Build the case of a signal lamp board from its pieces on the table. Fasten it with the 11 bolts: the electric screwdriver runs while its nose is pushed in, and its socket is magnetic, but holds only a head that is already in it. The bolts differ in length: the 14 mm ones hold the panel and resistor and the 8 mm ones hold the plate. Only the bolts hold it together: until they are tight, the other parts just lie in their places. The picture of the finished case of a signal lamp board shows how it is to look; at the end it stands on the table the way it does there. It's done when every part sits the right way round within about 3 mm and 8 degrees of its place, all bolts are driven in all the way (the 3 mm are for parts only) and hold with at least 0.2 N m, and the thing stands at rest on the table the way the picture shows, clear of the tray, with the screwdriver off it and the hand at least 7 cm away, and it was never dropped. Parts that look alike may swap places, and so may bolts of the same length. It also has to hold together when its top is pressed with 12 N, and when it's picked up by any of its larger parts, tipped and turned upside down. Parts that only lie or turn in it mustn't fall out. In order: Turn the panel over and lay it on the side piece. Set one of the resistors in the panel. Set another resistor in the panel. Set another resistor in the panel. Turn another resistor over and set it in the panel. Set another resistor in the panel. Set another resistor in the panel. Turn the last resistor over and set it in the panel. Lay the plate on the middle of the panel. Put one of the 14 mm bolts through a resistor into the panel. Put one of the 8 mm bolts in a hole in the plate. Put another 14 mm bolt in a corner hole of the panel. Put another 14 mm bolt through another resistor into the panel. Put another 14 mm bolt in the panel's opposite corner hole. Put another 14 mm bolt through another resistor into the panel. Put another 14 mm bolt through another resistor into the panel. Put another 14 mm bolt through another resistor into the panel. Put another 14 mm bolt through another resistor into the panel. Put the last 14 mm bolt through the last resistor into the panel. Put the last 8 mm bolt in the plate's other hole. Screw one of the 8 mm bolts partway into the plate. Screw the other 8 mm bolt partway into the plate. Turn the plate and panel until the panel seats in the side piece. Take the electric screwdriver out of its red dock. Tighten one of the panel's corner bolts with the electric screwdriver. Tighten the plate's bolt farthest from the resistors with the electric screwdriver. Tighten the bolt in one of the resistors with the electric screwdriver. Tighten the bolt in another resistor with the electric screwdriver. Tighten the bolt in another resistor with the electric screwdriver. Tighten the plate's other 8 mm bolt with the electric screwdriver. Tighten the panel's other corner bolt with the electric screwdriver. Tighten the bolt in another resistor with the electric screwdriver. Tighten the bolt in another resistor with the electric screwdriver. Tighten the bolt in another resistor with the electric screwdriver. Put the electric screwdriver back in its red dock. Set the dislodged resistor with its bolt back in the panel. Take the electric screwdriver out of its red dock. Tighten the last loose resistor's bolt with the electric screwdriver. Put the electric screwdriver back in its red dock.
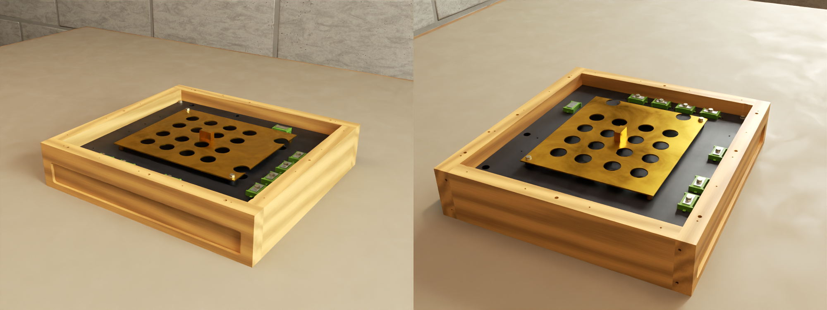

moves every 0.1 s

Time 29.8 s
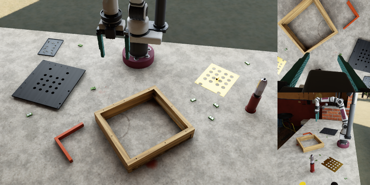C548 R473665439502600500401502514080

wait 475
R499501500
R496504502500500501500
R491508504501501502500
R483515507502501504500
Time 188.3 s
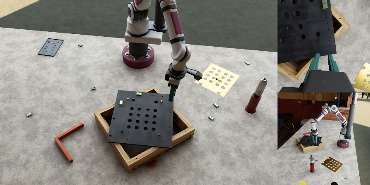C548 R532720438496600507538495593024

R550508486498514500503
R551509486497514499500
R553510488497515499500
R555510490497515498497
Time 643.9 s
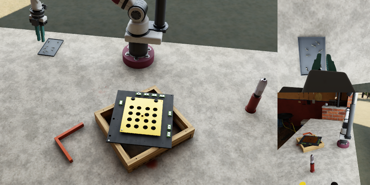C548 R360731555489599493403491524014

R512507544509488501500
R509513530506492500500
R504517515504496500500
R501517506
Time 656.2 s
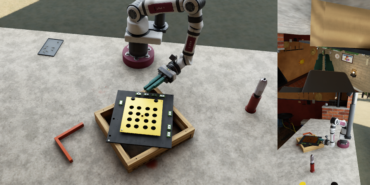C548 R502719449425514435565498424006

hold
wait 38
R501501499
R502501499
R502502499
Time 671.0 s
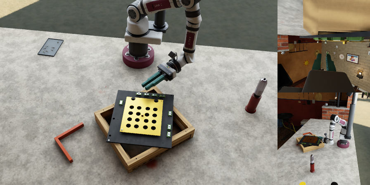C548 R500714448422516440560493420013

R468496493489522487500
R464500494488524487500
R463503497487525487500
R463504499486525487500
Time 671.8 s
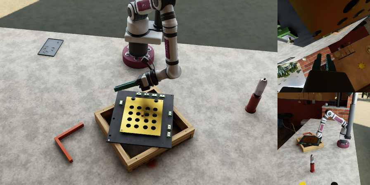C548 R469715446407536495486449415013

R462502506484525492500
R462502508484526493500
R462501509484526494500
R463501511484526495500
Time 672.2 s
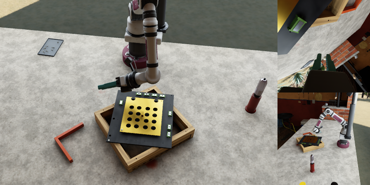C548 R451715449416549522448434446013

R463502514484525496500
R463502515484525497500
R464502516484526498500
R464502517485526499504
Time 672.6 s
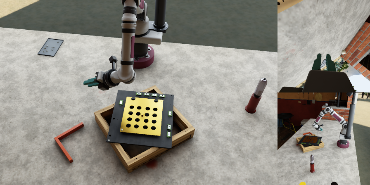C548 R436716455431560540431429486013

R465502519485526499500
R466501521485526500500
R467502523486526501497
R466502524486526501500
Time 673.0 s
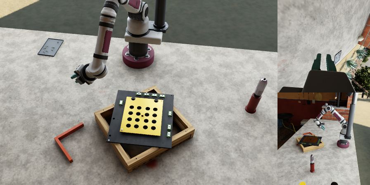C548 R423717463446569549432430523015

R468502526486526502500
R469502527487527503500
R470502529487527503500
R470501530488526504500
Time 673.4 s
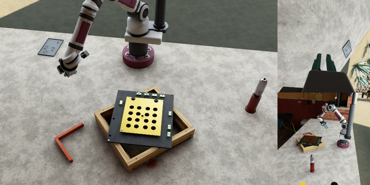C548 R409718474465578552451437560014

R471500532488526504500
R473500534488527504500
R474501537489527505500
R475502538490527506500
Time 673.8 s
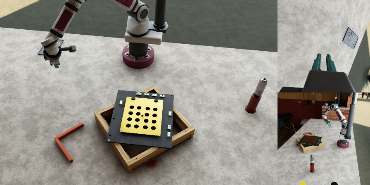C548 R396718490482586548488450586014

R477502538490527506500
R478501538490527506500
R480500540491527506500
R483500541492527506500
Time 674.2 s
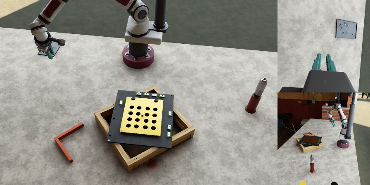C548 R387718507493591540527463589014

R484500543492527506500
R485501544492526506500
R488501545493526507500
R490500546493527507500
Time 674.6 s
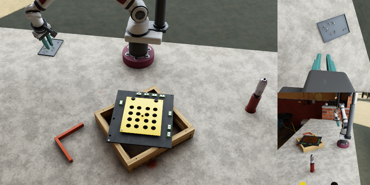C548 R381719525499595530563478574014

R491499548493527507500
R493499549494527507500
R496499549495527507500
R497501547495527506500
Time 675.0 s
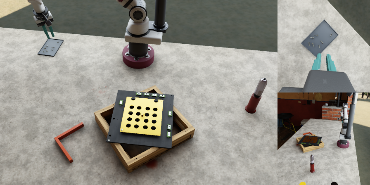C548 R378718546500598520589491544014

R499504543495524506500
R500508539496521505500
R501513530498516504500
R501518521499511503500
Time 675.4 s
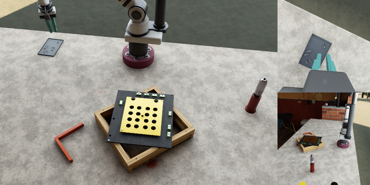C548 R377723561498599514598499517014

R501524512499506502500
R501528505500503501500
R501530502
R500530501
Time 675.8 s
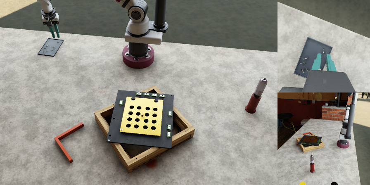C548 R378735563498599514599500513014

R500523501
R500515500
hold
R500502500
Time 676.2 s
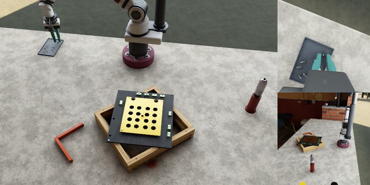C548 R378740564498599514599500513014

R500500500
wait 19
R499502500500499500500
R499503501500498500503
R499504501500497500500
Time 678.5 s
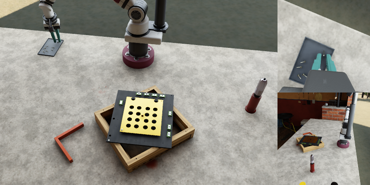C548 R378741564498599514599500514014

R499505501
R499504500500498500494
R500503500
R500503500
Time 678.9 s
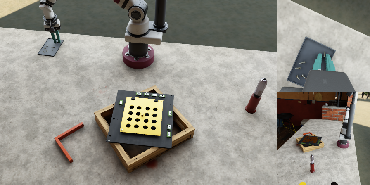C548 R377743564497599514598500517011

R500503500
R500503500
R501503500
R500500500
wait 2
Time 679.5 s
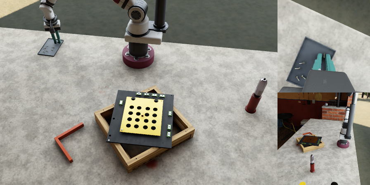C548 R377743564497599514598500517011

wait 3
R500500500500500500489
hold
R501500500
hold
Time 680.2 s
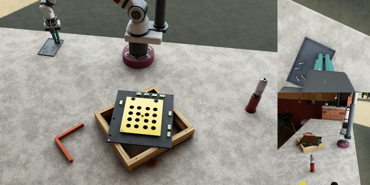C548 R377743564497599514598500517006

R500500500
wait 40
R500499500
R500494500
R500487499
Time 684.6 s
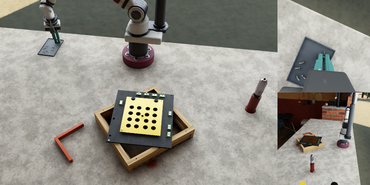C548 R377742564497599514598500517006

R500476499
R500469498
R500468494500497499500
R499471488501493498500
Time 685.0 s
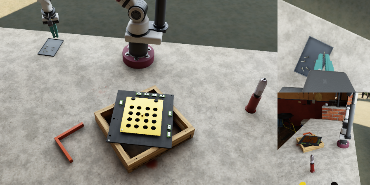C548 R377731562497599514598500519006

R497478479503488497500
R496485469504483496500
R497492460504478496500
R498497453505475495500
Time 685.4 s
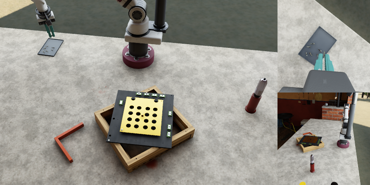C548 R376723550497598519591494542006

R501500450505473494500
R504500448505472494500
R506500448506472495500
R507501450506473495500
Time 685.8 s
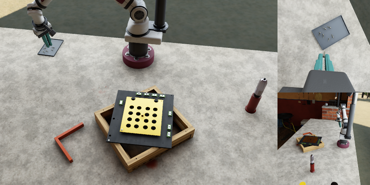C548 R378723528495596527566482573006

R509501451506473494500
R512500451507472494500
R514500452508472495500
R515499453507473496500
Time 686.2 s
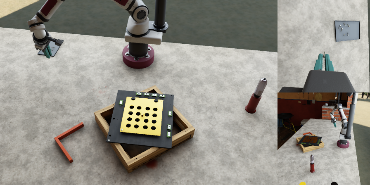C548 R383723508490593536529469590006

R517499454507473495500
R518498454508472495500
R520499456509472496500
R522499458509473496500
